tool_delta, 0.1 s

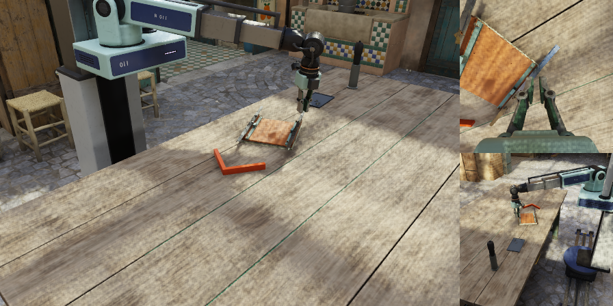R 258 526 1246, -4 99 9, 93 0 37, 11. Base. Camera 610, 0 50 87, 100 0 0

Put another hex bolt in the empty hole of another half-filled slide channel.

R529527503503504477500 B500500500
